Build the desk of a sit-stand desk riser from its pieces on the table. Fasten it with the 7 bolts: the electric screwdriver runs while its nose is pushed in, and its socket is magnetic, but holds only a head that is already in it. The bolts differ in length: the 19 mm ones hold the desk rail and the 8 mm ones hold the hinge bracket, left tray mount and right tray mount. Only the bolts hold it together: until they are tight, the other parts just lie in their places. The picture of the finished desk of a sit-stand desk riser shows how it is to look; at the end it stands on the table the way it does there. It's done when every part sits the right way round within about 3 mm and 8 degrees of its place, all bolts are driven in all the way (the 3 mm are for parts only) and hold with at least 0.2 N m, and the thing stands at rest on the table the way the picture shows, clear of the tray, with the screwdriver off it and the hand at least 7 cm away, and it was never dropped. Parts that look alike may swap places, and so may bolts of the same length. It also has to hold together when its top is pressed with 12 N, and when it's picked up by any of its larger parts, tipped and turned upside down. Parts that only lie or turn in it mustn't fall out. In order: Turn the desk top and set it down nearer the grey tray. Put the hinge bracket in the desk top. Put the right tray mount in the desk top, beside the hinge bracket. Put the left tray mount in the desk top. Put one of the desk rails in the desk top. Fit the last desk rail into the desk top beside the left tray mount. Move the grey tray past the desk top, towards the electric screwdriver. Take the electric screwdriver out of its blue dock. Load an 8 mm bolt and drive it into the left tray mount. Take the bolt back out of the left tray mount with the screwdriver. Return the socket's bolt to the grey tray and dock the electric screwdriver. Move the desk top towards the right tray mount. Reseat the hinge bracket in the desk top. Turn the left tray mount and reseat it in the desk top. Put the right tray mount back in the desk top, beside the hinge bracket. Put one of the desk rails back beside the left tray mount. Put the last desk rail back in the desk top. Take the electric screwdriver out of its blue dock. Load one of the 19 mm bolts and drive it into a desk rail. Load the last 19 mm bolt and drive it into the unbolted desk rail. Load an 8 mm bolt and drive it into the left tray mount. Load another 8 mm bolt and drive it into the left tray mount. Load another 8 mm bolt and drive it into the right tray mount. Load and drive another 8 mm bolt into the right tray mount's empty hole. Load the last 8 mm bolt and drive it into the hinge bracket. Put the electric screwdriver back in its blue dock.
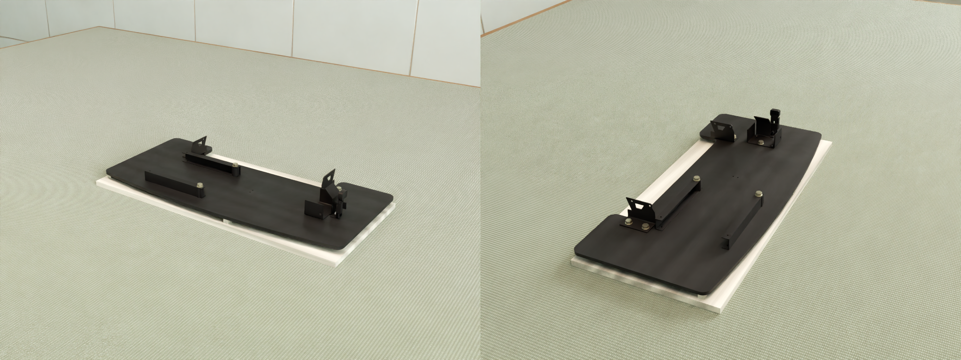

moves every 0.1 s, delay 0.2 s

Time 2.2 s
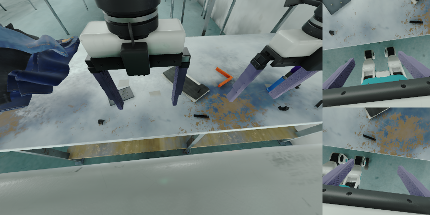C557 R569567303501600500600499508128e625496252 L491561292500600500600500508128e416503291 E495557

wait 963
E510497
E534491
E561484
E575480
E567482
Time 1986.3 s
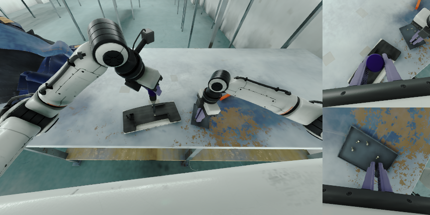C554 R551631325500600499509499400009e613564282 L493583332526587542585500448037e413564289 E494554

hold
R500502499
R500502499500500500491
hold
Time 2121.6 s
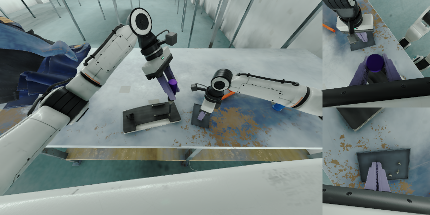C554 R554632328500600500551500586002e615555285 L514587329546586479458500409037e435560296 E494554

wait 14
R500497499500501500500
R500489499
R500485500497506501500
R500489499492516502500e496495506
R499495499488523502500
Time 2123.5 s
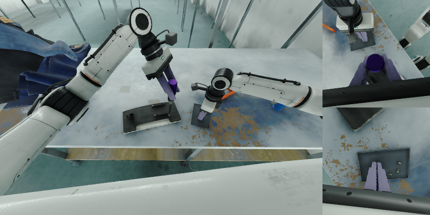C554 R554631328500600500552500586002e615554285 L514587329546586479458500409037e435560295 E494554

R499497499486527502500
R498499498486528503500
R498499499486527503500
R498499499486527502500 L501498500499497500500
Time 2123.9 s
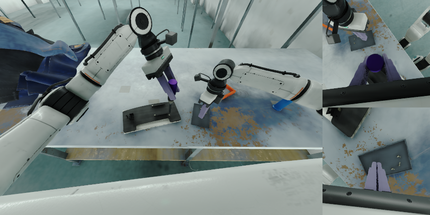C554 R554627327496599487572512569002e613553287 L514587329546587479458500409037e435560295 E494554

R497498500486528502500 L503497500498490498500
R497499500486528502500 L505496501497482497500
R497499500486528503500 L507495502495475496500
R497499501486527503500e502502498 L509494502494470495500
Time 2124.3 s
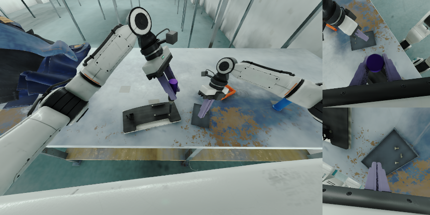C554 R553626327481593469594527522002e611555288 L515586329548586481465499406037e434561295 E494554

R497498502486527503500 L509494502494468494500
R496498503486528502500 L509493502493468494500
R497499503486528502500 L508494503493468494500
R497498503486528503500 L508494503493467494500
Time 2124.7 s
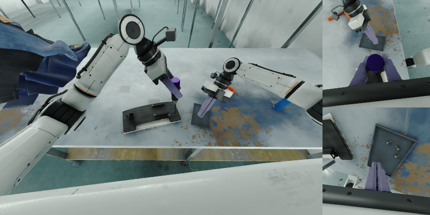C554 R552625327462584461592531475002e612556287 L519583330559581498507492401037e430568291 E494554

R497498503486528503500 L507495503493467494500
R497498504486527503500 L507495502493468494500
R498499505486527502500 L506495502493468495500
R498499505487528502500e512498485 L505495502493467495500
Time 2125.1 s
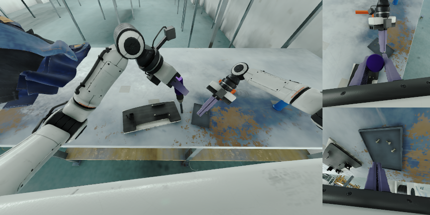C554 R551624329445575464574525438002e615559283 L522581331561577518548482414037e429575288 E494554

R498498505487527502500 L505494502493467494500
R498498504488523503500 L505495501493467494500
R499499504491517502500 L505496501493467494500
R500499503495510501500 L505498501494470495500
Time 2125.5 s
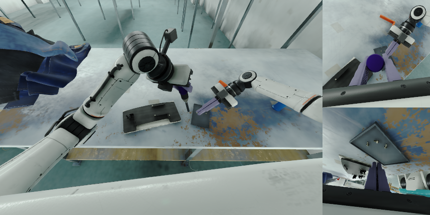C554 R550625330429566476540510409002e619560277 L525580332553575540581469450037e436578287 E494554

R500500501498504500500 L507505501495475496500e523497501
R499500500500501500500 L508511502497482497500e512496503
L507513503499492498500
L505511501
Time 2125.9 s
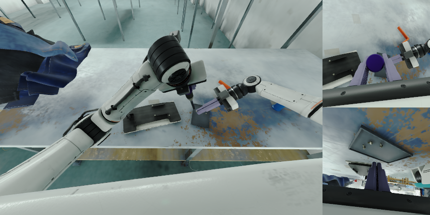C554 R549624332423562485519499402002e622560274 L528580333535576555591459499037e448578287 E494554

L504508500
L502505500
hold
R500499500
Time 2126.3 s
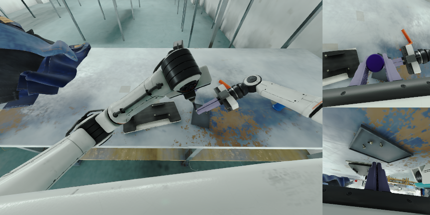C554 R549624332423562485519500402002e622559273 L530585334532576556590458506037e449578286 E494554

hold
hold
L500499500500499500500
hold
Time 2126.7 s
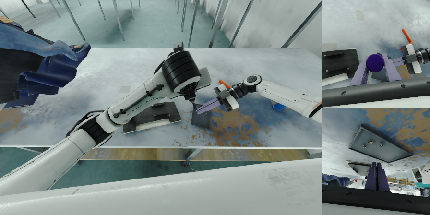C554 R549624332423562485519500402002e622559273 L531586334532576556590458506037e449578286 E494554

hold
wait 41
L501499499
L502500498
L503501498
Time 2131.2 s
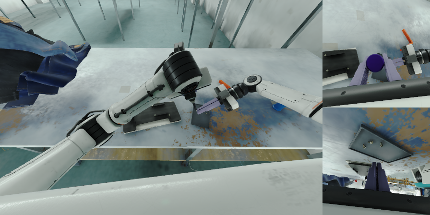C554 R549624332423562485519500402002e622559273 L531586334531576556590458507037e450578286 E494554

L502501499
L501501499
L501501500
L501501500
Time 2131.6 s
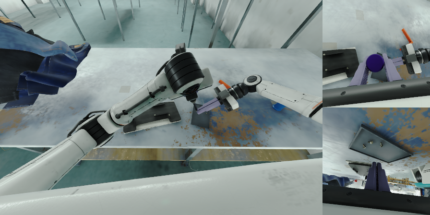C554 R549624332423562485519500402002e622559273 L532586333531576556590458507037e450578286 E494554

L500501500
L500501499
hold
L501501500
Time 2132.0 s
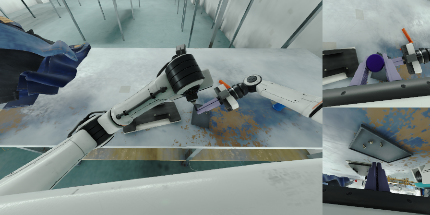C554 R549624332423562485519500402002e622559273 L532587333531576556590458507037e450579285 E494554

hold
hold
L500501499
L501501499
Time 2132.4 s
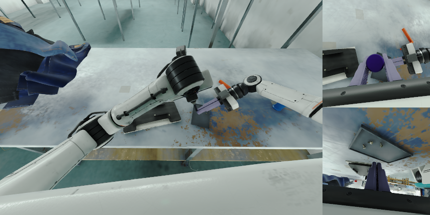C554 R549624332423562485519500402002e622559273 L532588333531576556590458507037e450579285 E494554

L501502500
hold
L500502500498496499500
R499498500 L499502500496492499500
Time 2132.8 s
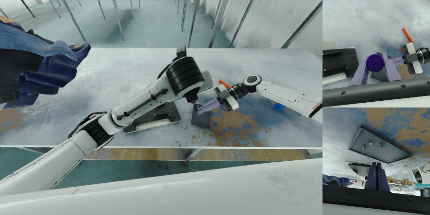C554 R549624332423563485519500402002e622559273 L533588333531576557590458507037e451579285 E494554

L499502500496492499500e507494502
L500501499497494499500e501492505
L501501499501501500500e492493506
L502500500504509501500
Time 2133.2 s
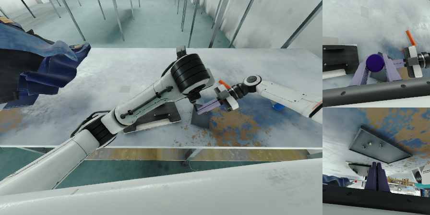C554 R550624332424563485519500402002e622559273 L532588333527579556589458517037e453578285 E494554

L503499500505513501500
L503500500506514501500
L503500500505511501500
L502500500503507501500
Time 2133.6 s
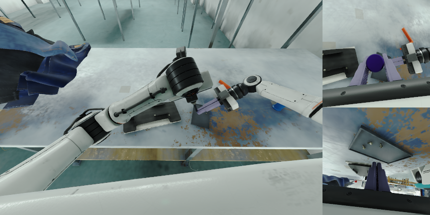C554 R550624332424563485519500402002e622559273 L533588333533576556591458504037e448577287 E494554

L501501500499499500500
L500503500496491499500
L499503500495489499500
L499502500495490499500
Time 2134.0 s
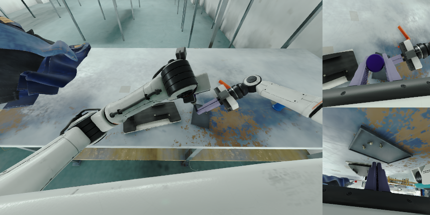C554 R550624332424563485519500402002e622559273 L533588333535575556591458499037e445577287 E494554

L499502500497493499500
hold
hold
hold
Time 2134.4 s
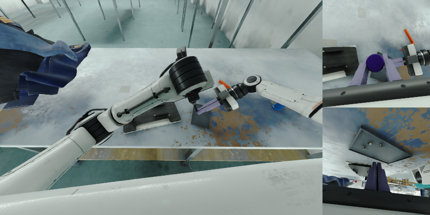C554 R549624332424563485519500402002e622559273 L532589333529577556590458512037e450577287 E494554

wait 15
L499501500498497500500
L498501500496492499500e507496501
L498501500496491499500
L499501499497493500500e504494503
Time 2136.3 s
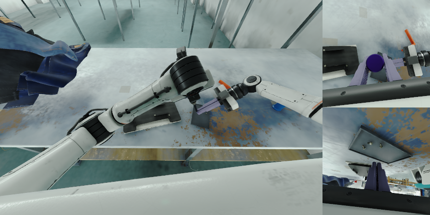C554 R549624332424563485519500402002e622559273 L532589333527578556589457516037e451577287 E494554

L500501499500500500500e494492506
L501500500503508501500
L502500500505512501500
L503500500506513501500
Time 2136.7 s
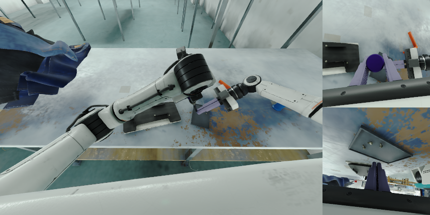C554 R549624332423563485519500402002e622559273 L532589333525579556588457520037e451574288 E494554

L503500500505512501500
L502500501503508501500
L501501501499500500500
L500502500496492499500e508497502
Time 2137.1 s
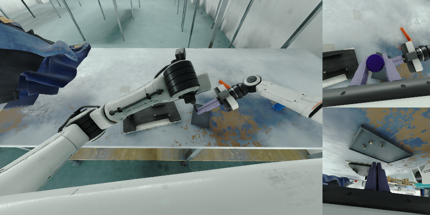C554 R549624332423562485519500402002e622559273 L533589333534575557591458501037e445575289 E494554

L499502500495489499500
L499502500495490499500
L499501500497493499500
hold
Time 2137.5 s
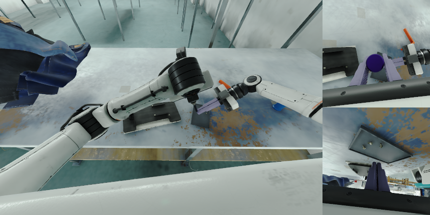C554 R549624332423563485519500402001e622559273 L532589333529578556590458512037e447574289 E494554

L500501500
hold
hold
hold
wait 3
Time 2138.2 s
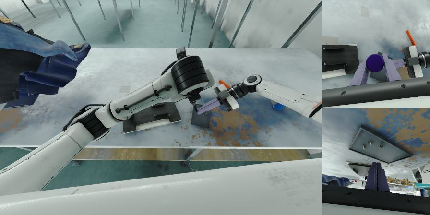C554 R549624332423563485519500402001e622559273 L532589333527578556589457517037e449574289 E494554

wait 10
R500500500500500501514
R500500500500500501511
hold
hold
R500500499
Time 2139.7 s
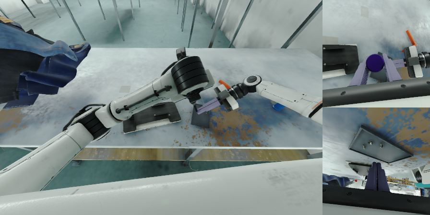C554 R549624332423562485519500402001e622559273 L532589333527578556589457517037e449574289 E494554

L500498500500500500500
R502499500
R506497501
R510495502500500500510
